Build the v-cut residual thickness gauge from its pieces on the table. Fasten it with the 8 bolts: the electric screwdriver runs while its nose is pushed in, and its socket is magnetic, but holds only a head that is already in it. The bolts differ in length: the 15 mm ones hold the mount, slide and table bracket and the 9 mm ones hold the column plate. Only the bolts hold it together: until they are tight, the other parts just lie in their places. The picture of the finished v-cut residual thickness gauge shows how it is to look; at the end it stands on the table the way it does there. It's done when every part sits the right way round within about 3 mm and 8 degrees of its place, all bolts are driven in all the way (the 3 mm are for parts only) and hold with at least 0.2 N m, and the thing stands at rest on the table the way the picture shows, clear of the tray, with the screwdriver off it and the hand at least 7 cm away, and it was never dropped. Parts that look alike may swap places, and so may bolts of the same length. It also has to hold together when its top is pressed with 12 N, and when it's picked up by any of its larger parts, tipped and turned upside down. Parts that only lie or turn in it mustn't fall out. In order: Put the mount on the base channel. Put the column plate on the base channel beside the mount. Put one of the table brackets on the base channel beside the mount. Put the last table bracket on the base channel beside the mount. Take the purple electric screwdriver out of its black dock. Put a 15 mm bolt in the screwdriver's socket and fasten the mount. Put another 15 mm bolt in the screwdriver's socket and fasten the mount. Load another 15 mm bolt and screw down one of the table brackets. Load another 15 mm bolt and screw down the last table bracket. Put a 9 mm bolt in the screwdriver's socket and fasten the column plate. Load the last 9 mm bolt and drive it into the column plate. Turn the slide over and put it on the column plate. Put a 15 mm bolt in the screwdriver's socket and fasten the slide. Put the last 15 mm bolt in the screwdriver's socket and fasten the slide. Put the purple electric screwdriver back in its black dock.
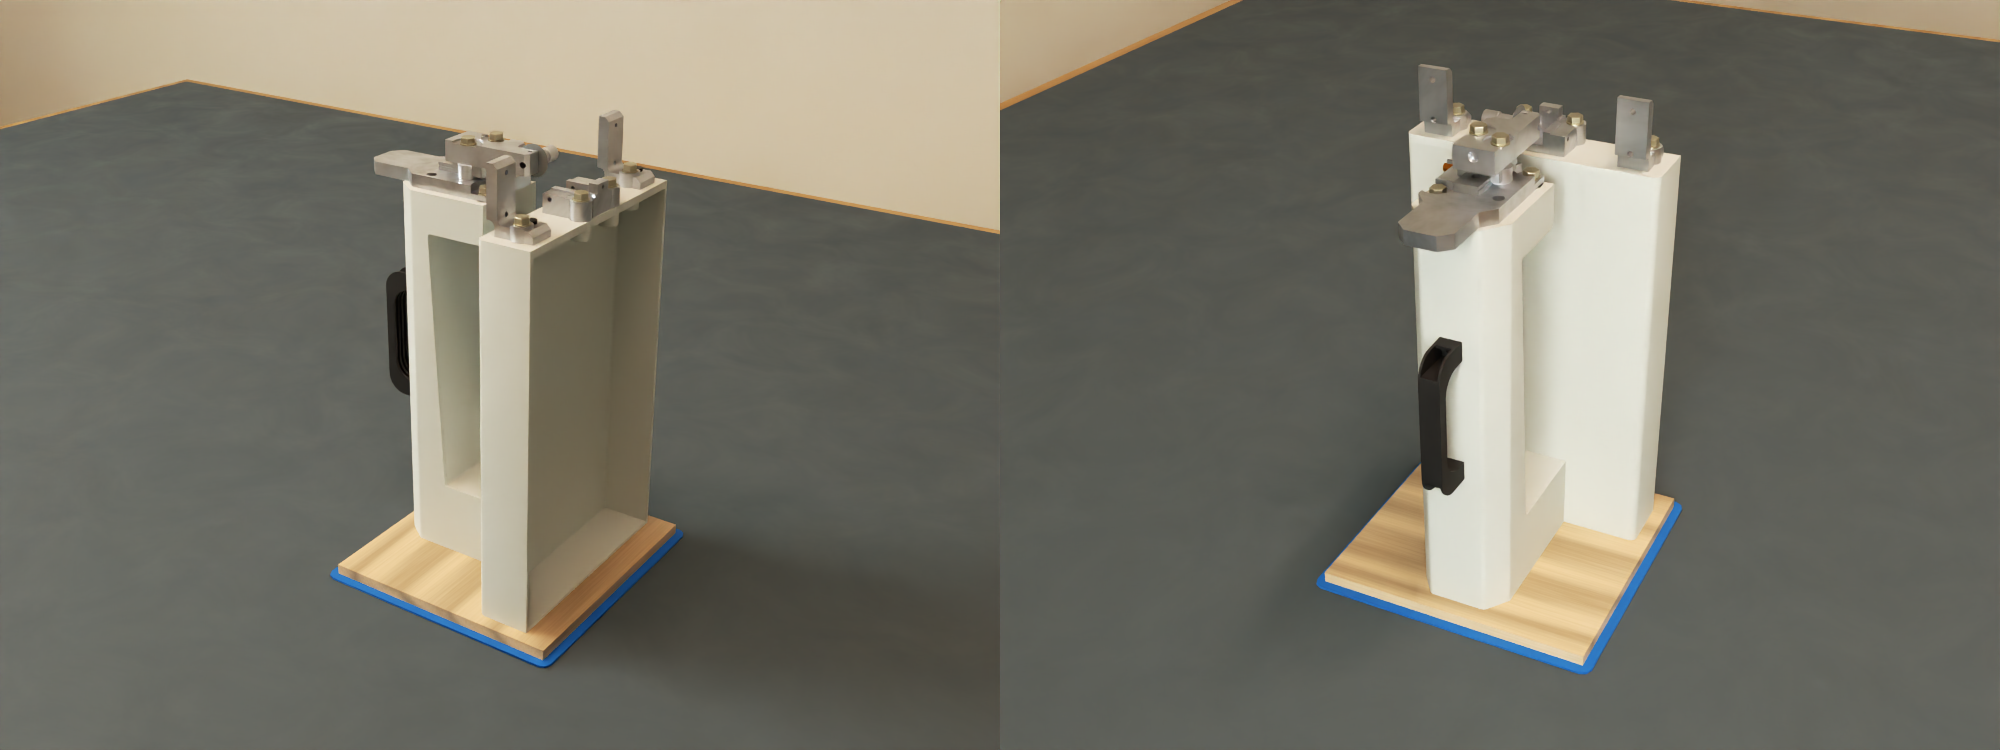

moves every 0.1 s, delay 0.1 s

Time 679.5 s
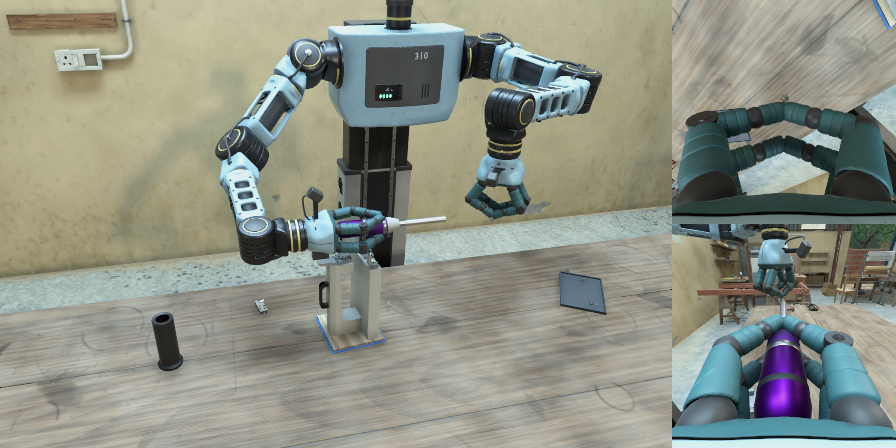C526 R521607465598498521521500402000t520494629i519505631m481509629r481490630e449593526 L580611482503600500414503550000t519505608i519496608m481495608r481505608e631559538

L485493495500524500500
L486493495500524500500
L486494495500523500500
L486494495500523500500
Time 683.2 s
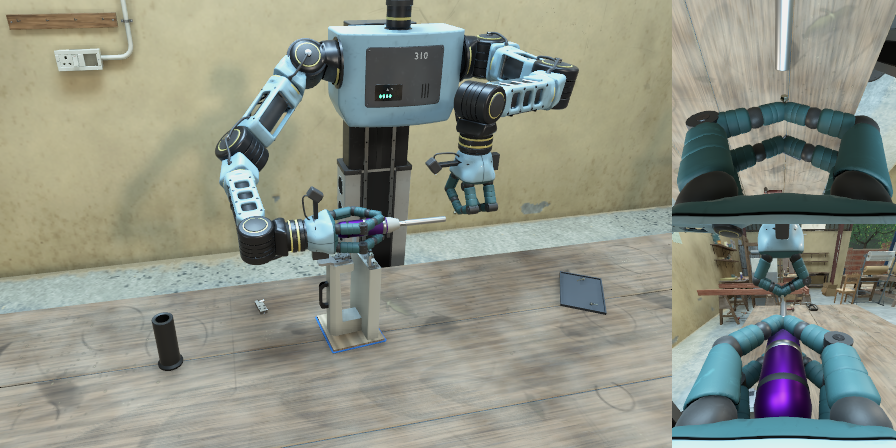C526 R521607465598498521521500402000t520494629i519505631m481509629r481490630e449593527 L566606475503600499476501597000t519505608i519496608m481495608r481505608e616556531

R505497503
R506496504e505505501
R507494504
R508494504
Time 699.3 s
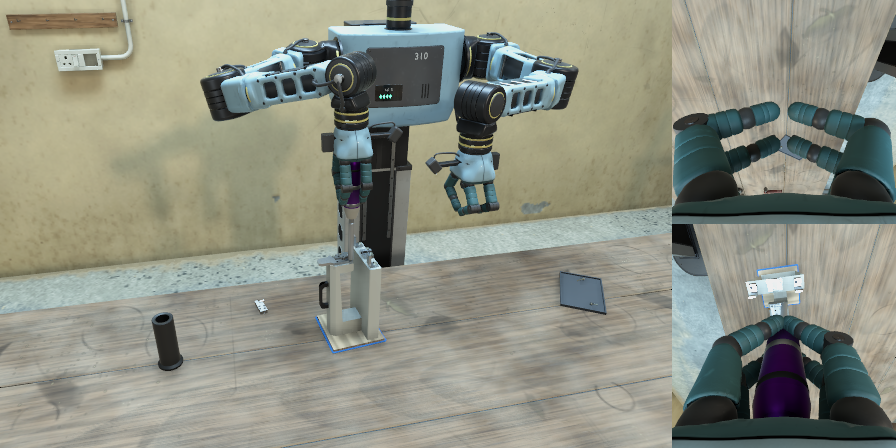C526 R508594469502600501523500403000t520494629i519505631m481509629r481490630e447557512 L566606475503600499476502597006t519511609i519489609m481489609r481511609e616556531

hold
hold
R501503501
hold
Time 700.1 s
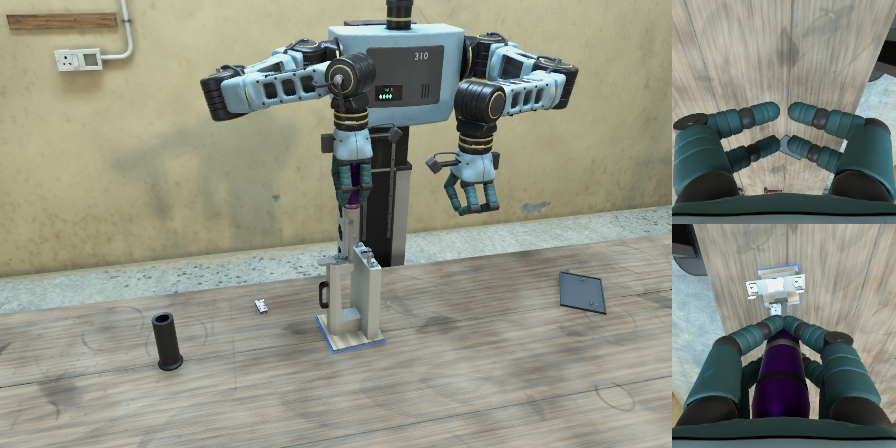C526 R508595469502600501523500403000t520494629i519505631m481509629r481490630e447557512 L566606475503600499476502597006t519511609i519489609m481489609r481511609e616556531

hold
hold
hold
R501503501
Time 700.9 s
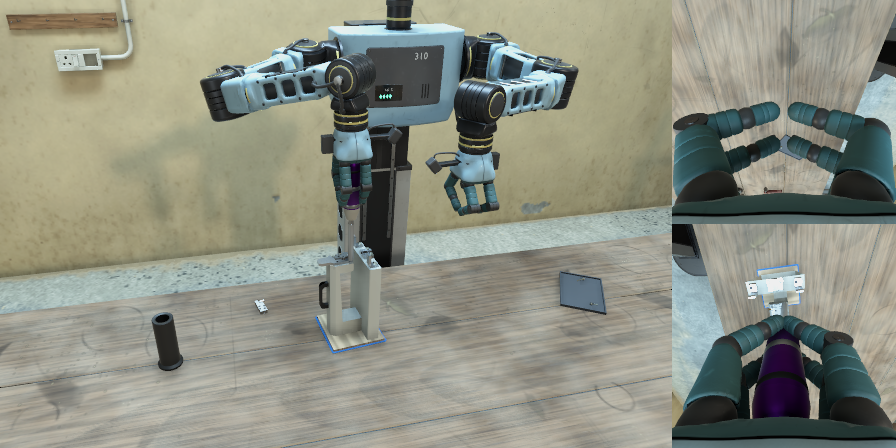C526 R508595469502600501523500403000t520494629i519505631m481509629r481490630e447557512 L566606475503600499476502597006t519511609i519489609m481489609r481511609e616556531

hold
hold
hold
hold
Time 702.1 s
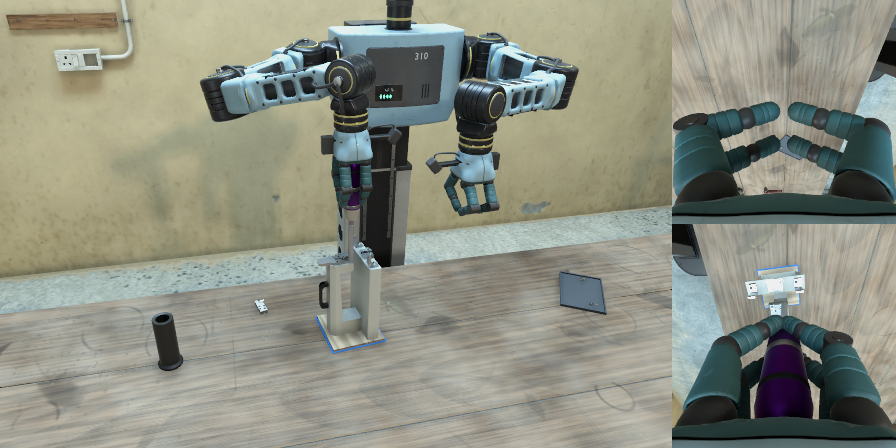C526 R508595469502600501524500403000t520493630i519504630m481510629r481492629e447557512 L566606475503600499476502597006t519511609i519489609m481489609r481511609e616556531

hold
hold
hold
hold
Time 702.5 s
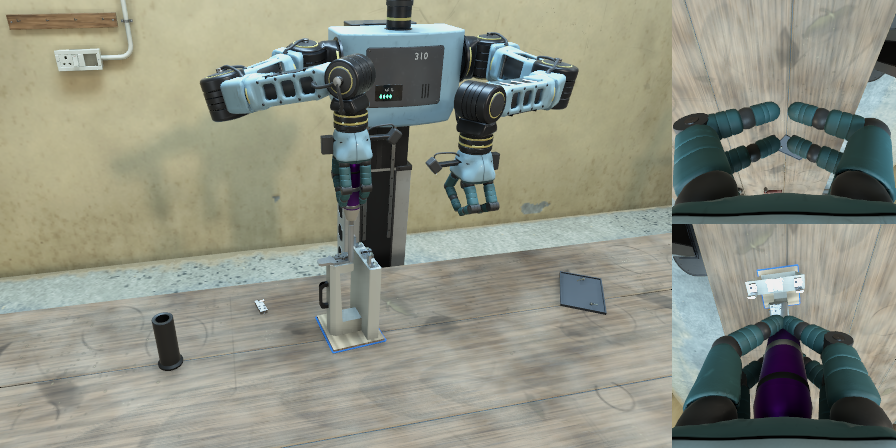C526 R508595469502600501523500403000t520493630i519505631m481509629r481492629e447557512 L566606475503600499476502597006t519511609i519489609m481489609r481511609e616556531

hold
hold
hold
hold
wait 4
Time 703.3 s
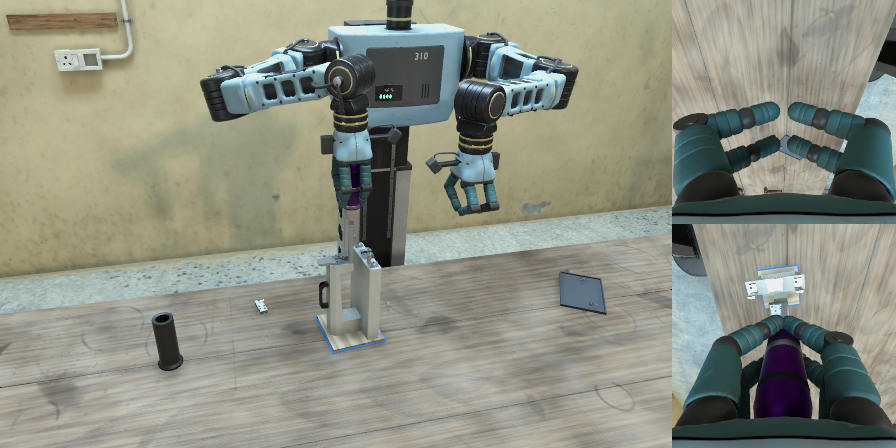C526 R508595469502600501523500403000t520493630i519505631m481509629r481492629e447557512 L566606475503600499476502597006t519511609i519489609m481489609r481511609e616556531

hold
hold
hold
hold
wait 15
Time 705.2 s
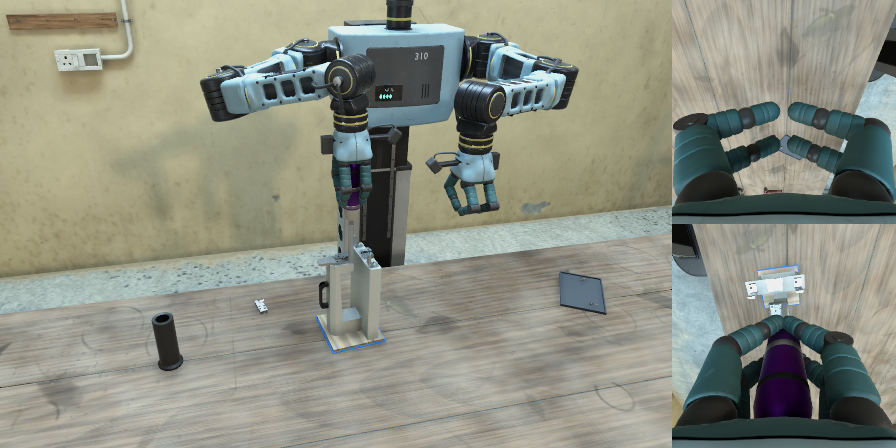C526 R508595469502600501523500403000t520493630i519505631m481509629r481492629e447557512 L566606475503600499476502597006t519511609i519489609m481489609r481511609e616556531

hold
hold
hold
hold
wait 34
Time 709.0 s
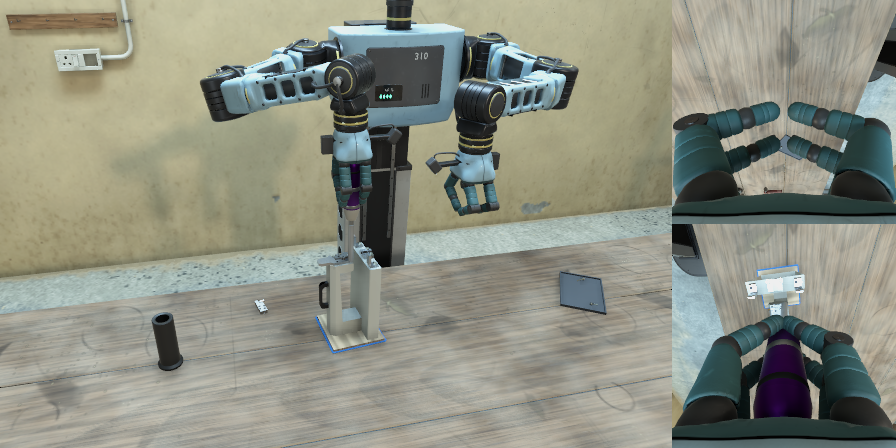C526 R508595469502600501523500403000t520493630i519505631m481509629r481492629e447557512 L566606475503600499476502597006t519511609i519489609m481489609r481511609e616556531

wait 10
R500501502
R500498502
R500494501
R500490501
R500485501
R500480502
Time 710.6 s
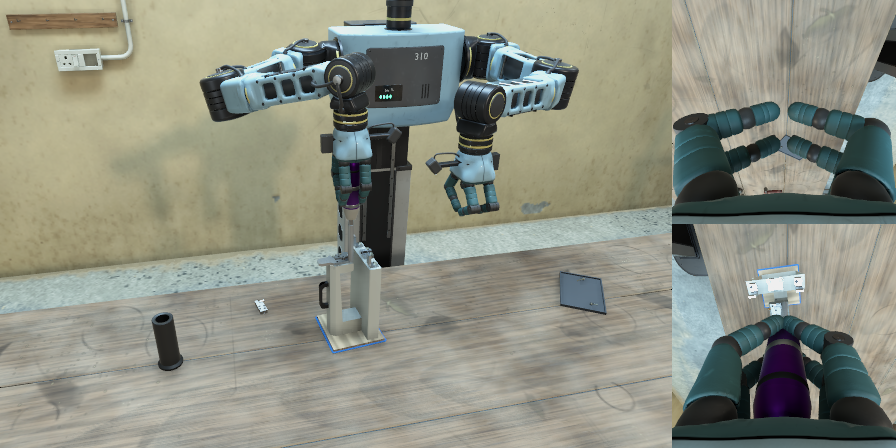C526 R508595469502600501523501403000t520493630i519505631m481509629r481491629e447557512 L566606475503600499476501597006t519511609i519489609m481489609r481511609e616556531

R501480503
R501483503
R501486501e503490498
R501490501
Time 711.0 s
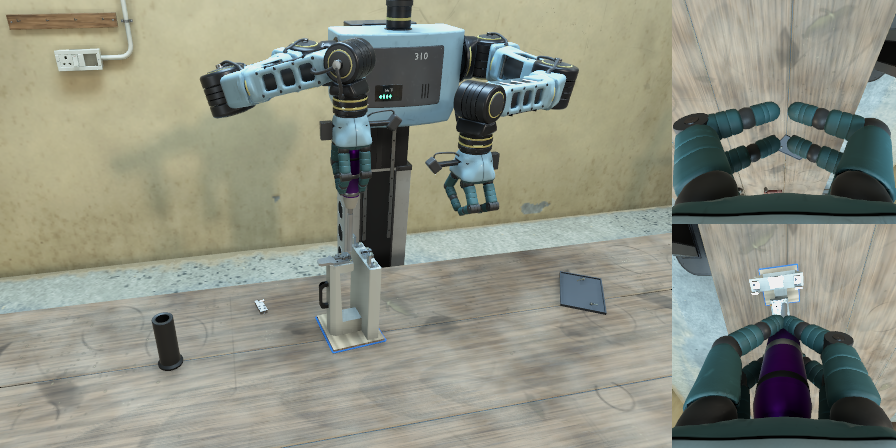C526 R508588469502600501523500403000t520493630i519505631m481509629r481491629e448555512 L566606475503600499476502597006t519511609i519489609m481489609r481511609e616556531

hold
R501497502
hold
hold
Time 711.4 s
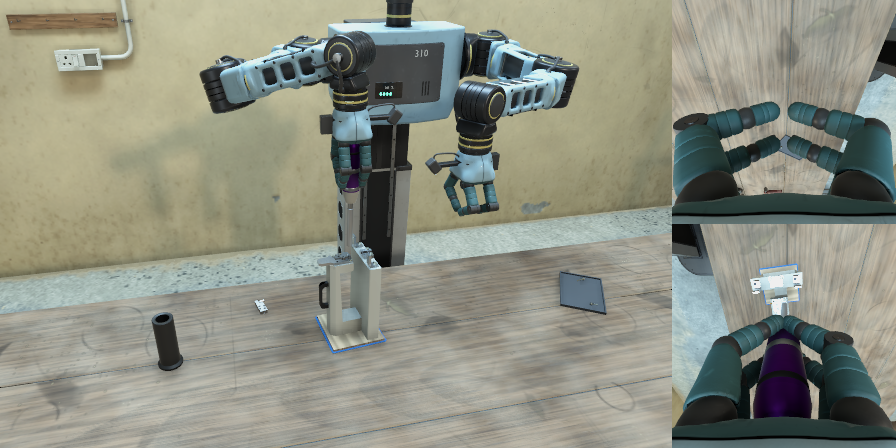C526 R508586469502600501523500403000t520493630i519505631m481509629r481491629e448553512 L566606475503600499476501597006t519511609i519489609m481489609r481511609e616555531

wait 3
B500496500
B500488500
B500478500
B500469500
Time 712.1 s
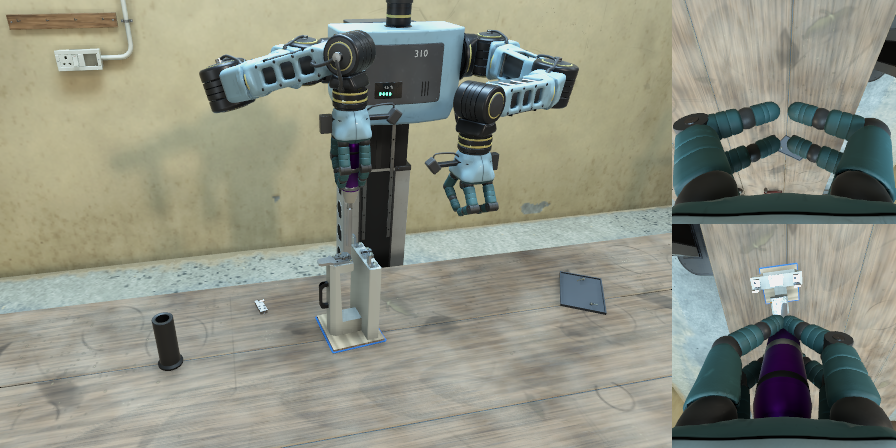C526 R506586469501600501523500403000t520493630i519505631m481509629r481491629e444553511 L564606475502600499476501597006t519511609i519489609m481489609r481511609e611555530

B500461500
B500454500
B500448500
B500443500
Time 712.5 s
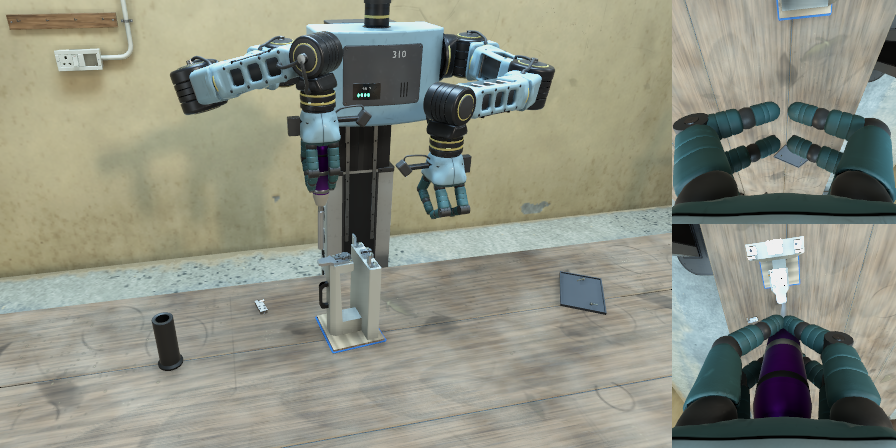C526 R492586465502600501523500403000t520493630i519505631m481509629r481491629e431553508 L549606471503600499476501597006t519511609i519489609m481489609r481511609e599555527

B500439500
B500437500
B500435500
B500435500
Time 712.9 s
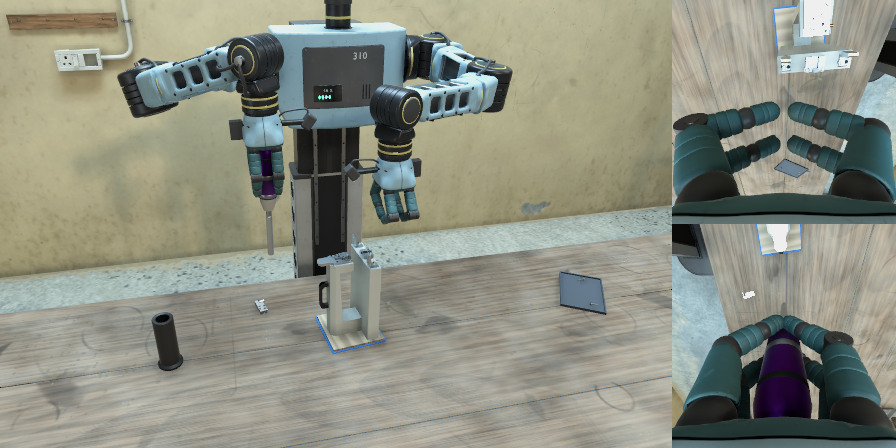C526 R464586459502600501523500403000t520493630i519505631m481509629r481491629e401553501 L522606465503600499476501597006t519511609i519489609m481489609r481511609e569555520

B499436500
B499440500
B500444500
B500449500
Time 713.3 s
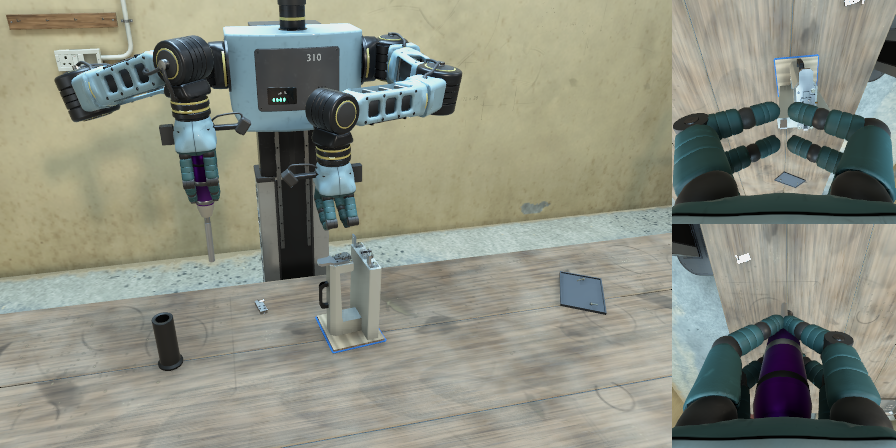C526 R441586454502600501523500403000t520493630i519505631m481509629r481491629e382553497 L499606460503600499476501597006t519511609i519489609m481489609r481511609e550555516

B500455500
B500463500
B500471500
B500480500
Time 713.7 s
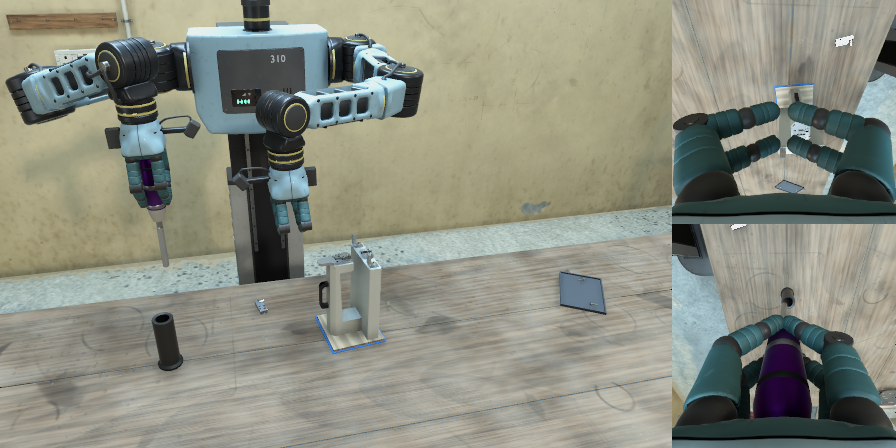C526 R423586450502600501523500403000t520493630i519505631m481509629r481491629e364553492 L481606456503600499476501597006t519511609i519489609m481489609r481511609e531555512

B500489500
hold
hold
hold
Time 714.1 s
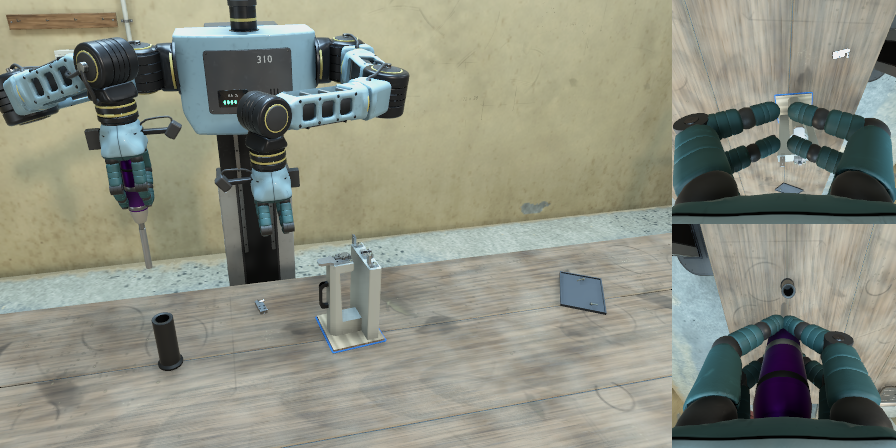C526 R418586449502600501523500403000t520493630i519505631m481509629r481491629e358553491 L476606455503600499476501597006t519511609i519489609m481489609r481511609e526555511

hold
hold
hold
hold
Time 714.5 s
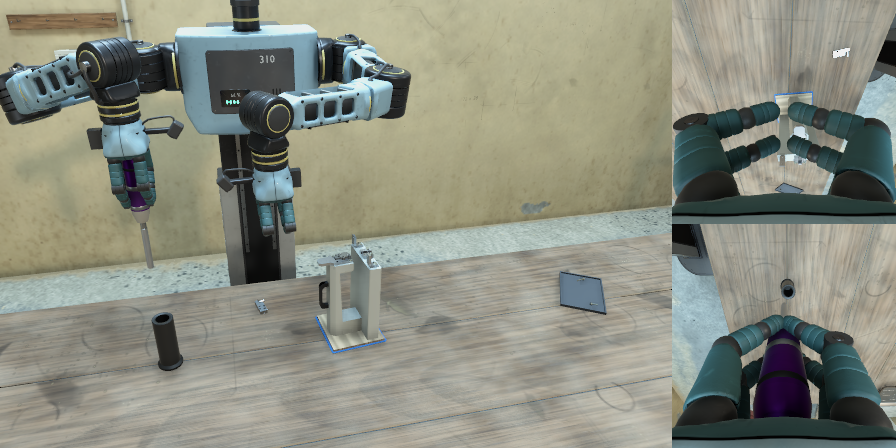C526 R418586449502600501523500403000t520493630i519505631m481509629r481491629e358553491 L476606455503600499476501597006t519511609i519489609m481489609r481511609e526555511

hold
hold
hold
hold
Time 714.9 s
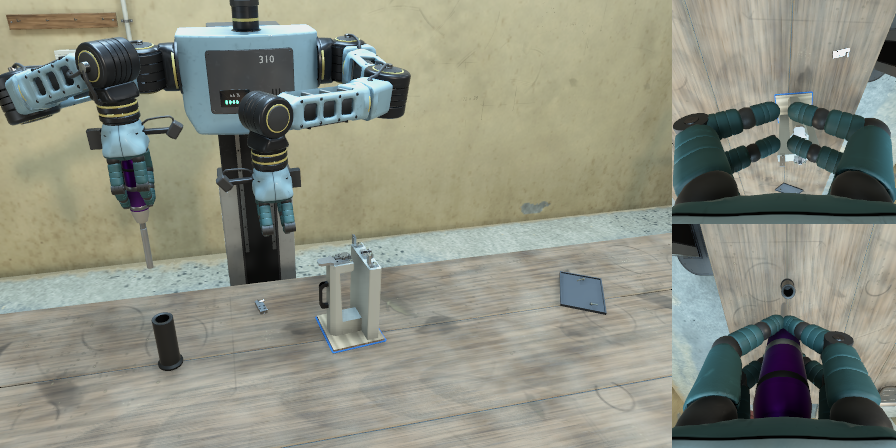C526 R418586449502600501523500403000t520493630i519505631m481509629r481491629e358553491 L476606455503600499476501597006t519511609i519489609m481489609r481511609e526555511

hold
hold
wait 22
R498496501
R493493500e497495502
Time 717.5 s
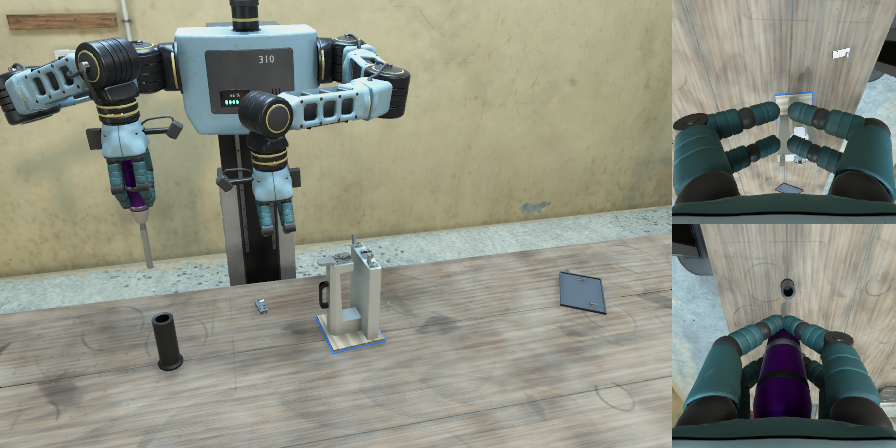C526 R418586449502600501523500403000t520493630i519505631m481509629r481491629e358553491 L476606455503600499476501597006t519511609i519489609m481489609r481511609e526555511

R482489498e491489506
R471485496 Le498501500
R458485494e481491513
R449487492
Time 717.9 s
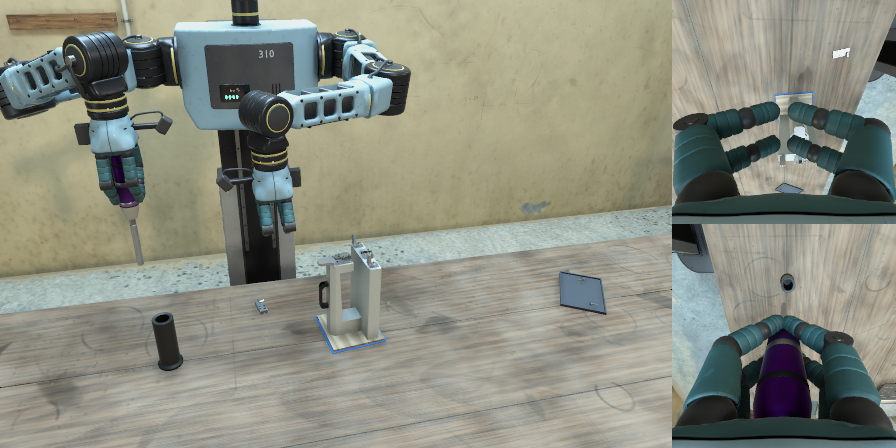C526 R413583447502600501523500403000t520493630i519505631m481509629r481491629e355550493 L476606454503600499476502597006t519511609i519489609m481489609r481511609e526553511

R442490488
R439496487
R442501487
R448505489
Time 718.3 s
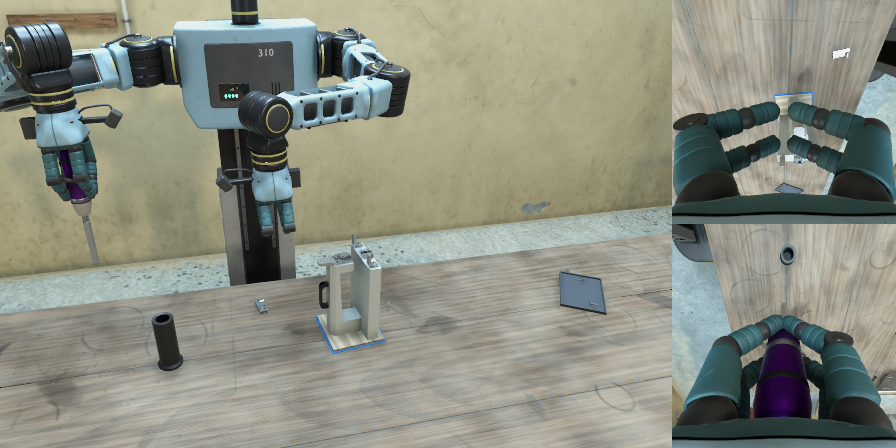C526 R394580443502600501523500403000t520493630i519505631m481509629r481491629e347549499 L476606455503600499476501597006t519511609i519489609m481489609r481511609e526554511

R460507492
R472506496
R485504499
hold
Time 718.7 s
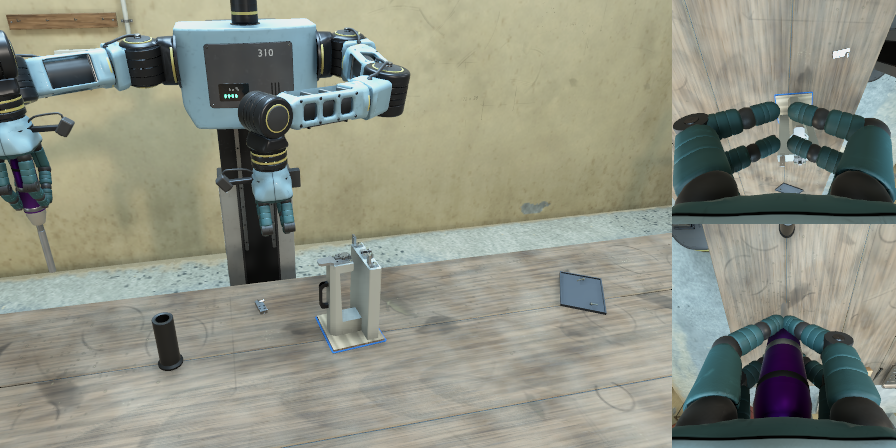C526 R378583439502600501523500403000t520493630i519505631m481509629r481491629e342549504 L476606455503600499476501597006t519511609i519489609m481489609r481511609e526554511

hold
R501498502
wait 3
L500500503
L498505506502498502500
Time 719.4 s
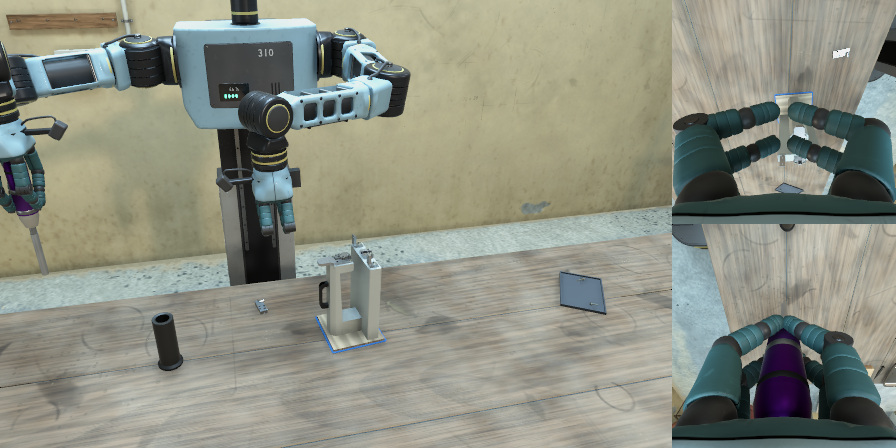C526 R376584439502600501523500403000t520493630i519505631m481509629r481491629e342549505 L476606455503600499476501597006t519511609i519489609m481489609r481511609e526554511

L494513512506494506500
L488523520511489511500e500512502
Re502500498 L481532529517484515500e502517503
L474538538523478519500e503521504
